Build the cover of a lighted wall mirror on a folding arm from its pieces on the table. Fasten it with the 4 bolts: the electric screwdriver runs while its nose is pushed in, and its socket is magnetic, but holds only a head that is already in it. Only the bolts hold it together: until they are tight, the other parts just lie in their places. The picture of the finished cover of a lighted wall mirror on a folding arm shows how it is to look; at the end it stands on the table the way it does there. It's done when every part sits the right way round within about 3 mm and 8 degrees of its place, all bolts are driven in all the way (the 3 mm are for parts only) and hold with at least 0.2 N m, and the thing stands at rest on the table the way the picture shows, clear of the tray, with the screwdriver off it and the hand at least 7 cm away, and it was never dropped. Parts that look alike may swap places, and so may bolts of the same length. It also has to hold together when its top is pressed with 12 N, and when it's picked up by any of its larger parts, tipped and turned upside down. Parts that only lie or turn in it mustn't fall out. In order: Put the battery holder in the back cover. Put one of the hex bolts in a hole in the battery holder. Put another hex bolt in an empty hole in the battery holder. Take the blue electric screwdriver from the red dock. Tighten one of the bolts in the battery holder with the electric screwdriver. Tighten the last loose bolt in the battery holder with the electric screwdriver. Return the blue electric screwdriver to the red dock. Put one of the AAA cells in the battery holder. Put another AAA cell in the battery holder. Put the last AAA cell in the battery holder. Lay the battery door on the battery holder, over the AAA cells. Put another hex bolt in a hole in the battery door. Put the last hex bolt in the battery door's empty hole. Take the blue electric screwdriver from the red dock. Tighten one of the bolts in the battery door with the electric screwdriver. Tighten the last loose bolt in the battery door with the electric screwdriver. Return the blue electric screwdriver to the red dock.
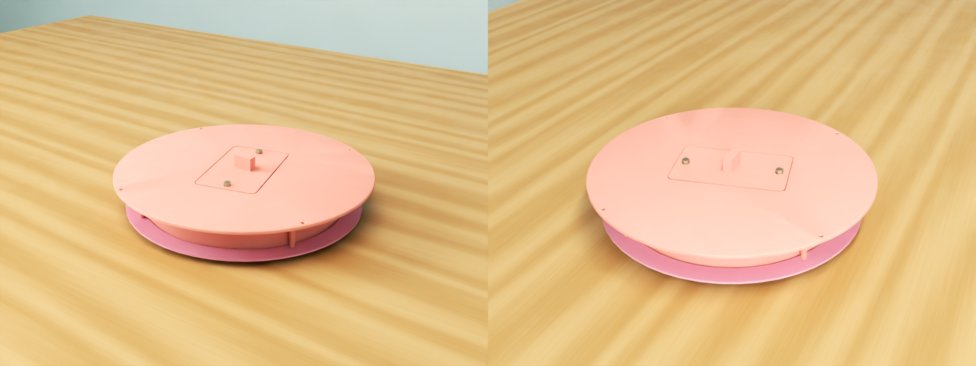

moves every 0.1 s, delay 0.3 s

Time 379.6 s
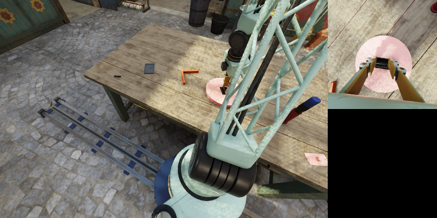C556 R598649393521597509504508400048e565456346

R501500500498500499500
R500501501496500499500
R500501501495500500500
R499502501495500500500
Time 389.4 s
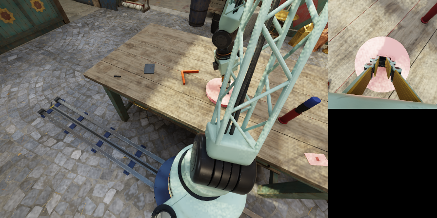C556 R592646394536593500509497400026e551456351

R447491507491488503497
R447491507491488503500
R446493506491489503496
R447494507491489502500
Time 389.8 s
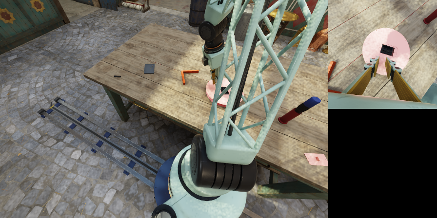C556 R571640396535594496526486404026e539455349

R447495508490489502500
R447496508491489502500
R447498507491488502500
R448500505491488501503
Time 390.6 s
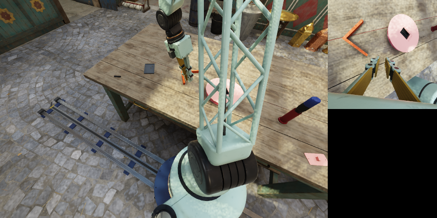C556 R530636401538591485553465423022e511459353

R447505508492489499500
R446507508492489498500
R447507508492488497500
R447508508492488497500
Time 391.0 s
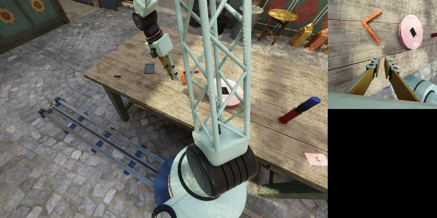C556 R508637404544588481563454437017e495467358

R447509508493489496503
R448511508493489496503
R448513508494488495496
R449513507494488495500
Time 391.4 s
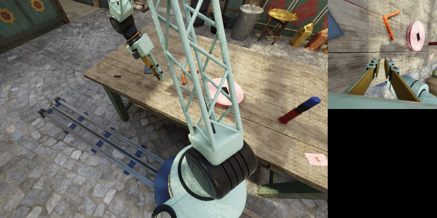C556 R485639407552583480570445454017e476477362

R449514507494488495500
R451515507495488495500
R451516507496488494500
R457515507496490494500
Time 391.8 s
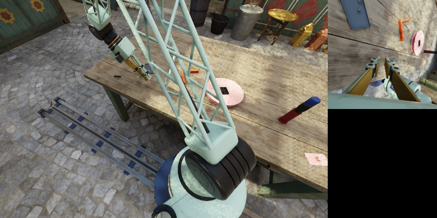C556 R464644410562576482571436471014e457491365

R464514507497491495500
R475510506498493497500
R483507503499495498500
R491504502
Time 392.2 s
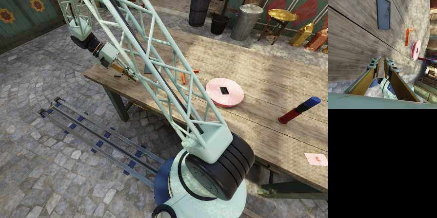C556 R445650412571570486568428487015e441506365

hold
R500500501
hold
hold
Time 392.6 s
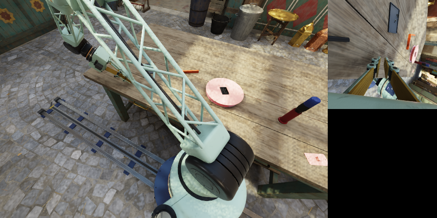C556 R438652414573567489567426492015e436511364

hold
hold
hold
hold
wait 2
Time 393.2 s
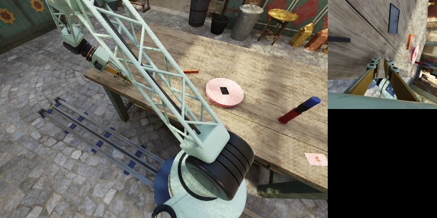C556 R438652414573568490567426492015e436510364

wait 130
R498497501500500502500
R496494503501499504500
R492489505501499509500
R486487507502499513500
R480484510502499518500
R474486512502499522500
R469492515502498526500
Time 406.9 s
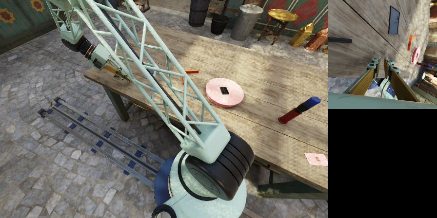C556 R436649415567573491573432492015e441503362

R465499516503498528500
R467508517503498528500
R470514516502498527500
R475517512501499523500
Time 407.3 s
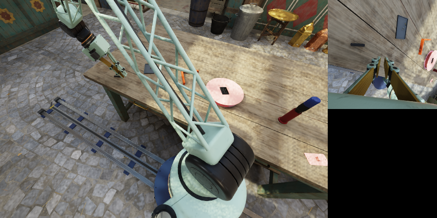C556 R425645420543590495590457492015e452490359

R481516509502499519500
R488513505502499515500
R494509503501499511500
R497505501500500507500
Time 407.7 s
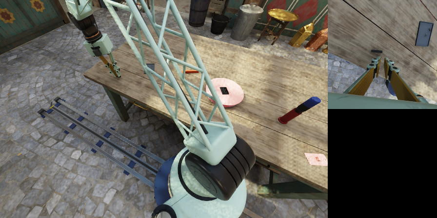C556 R413651426514599497599486494015e459487361

hold
hold
hold
hold
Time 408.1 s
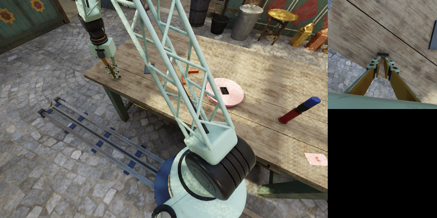C556 R410655427501600498600498495015e462486362

hold
hold
hold
hold
hold
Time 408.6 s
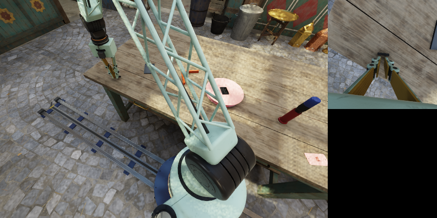C556 R410655427501600498600499495015e462486362

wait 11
R500500502
R500500505
R501502509
R501503513
R501505512
R500505509
R500505504
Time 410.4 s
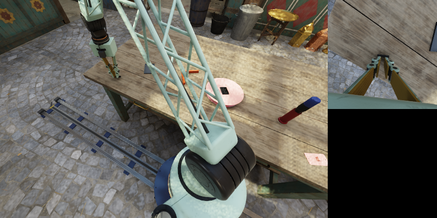C556 R411655430501600498600499495015e462487364

R500503502
R500501500
R500501500
hold
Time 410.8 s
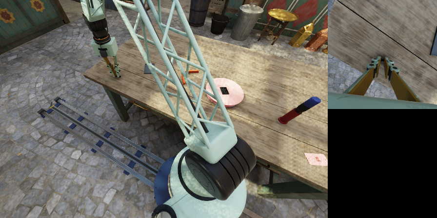C556 R411657433501600498600499495015e462489366

hold
hold
hold
hold
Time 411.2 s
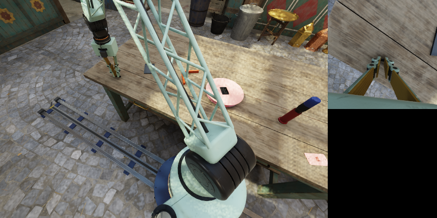C556 R411657433500600498600500495015e462489366

hold
R501501501
hold
R500501501
hold
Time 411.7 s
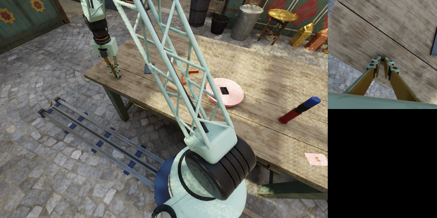C556 R411657433500600498600499495015e462489366

hold
R500499500
R500498499
R500496495
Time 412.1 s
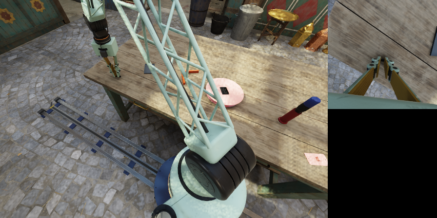C556 R411657433501600498600499495015e462489366

R500495490
R500495487
R499496487
R499498490
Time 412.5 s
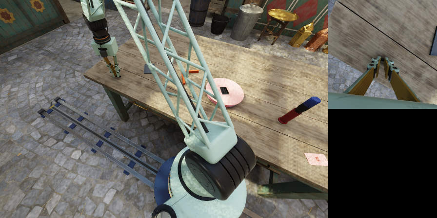C556 R411656432500600498600499494015e462488365

hold
R500500500
hold
hold
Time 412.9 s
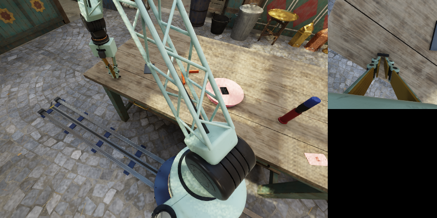C556 R411654427500600498600499495015e462485362

hold
hold
hold
hold
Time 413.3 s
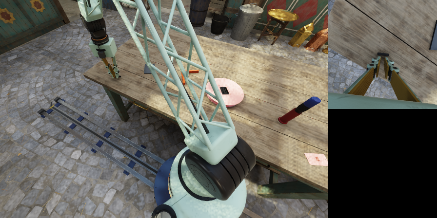C556 R411654427501600498600499495015e462486362

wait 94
R500500501
hold
hold
hold
hold
hold
hold
hold
hold
hold
hold
hold
hold
hold
hold
hold
hold
hold
hold
hold
hold
hold
R500500503
R501501506
R501502511500499500500
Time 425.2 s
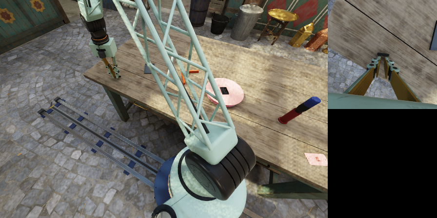C556 R411654427501600498600499495015e462486363

R500503514
R499504512
R499506508
R500505504
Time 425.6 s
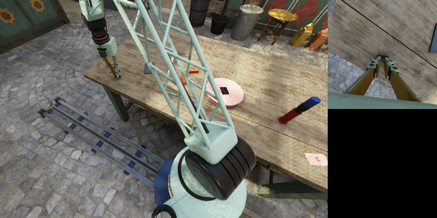C556 R411655431501600498600499495015e462488365

R501503502
hold
R500501500
hold
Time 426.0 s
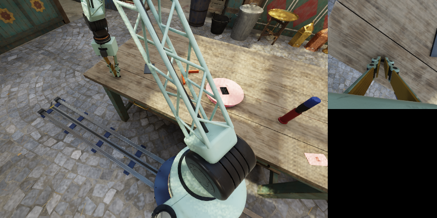C556 R411657434501600498600499495015e462490367

hold
hold
hold
R500501499
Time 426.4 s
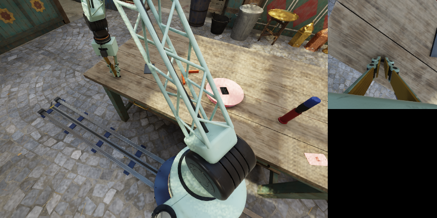C556 R411657434500600498600499495015e462490367

R500501497
R500501495
R500501495
R500501496
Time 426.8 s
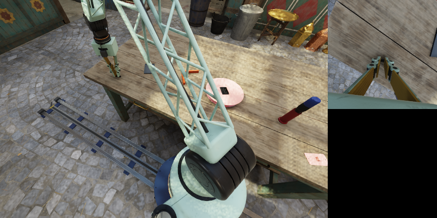C556 R411657433500600498600500495015e462489366

hold
R500500499
R500499500
R500497499
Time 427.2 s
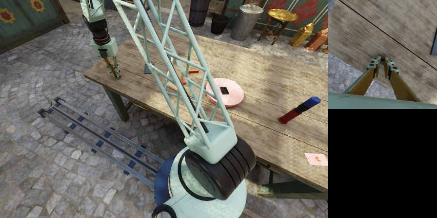C556 R411657432500600498600500495015e462489366

R500495495
R500494490
R499495487
R499497489
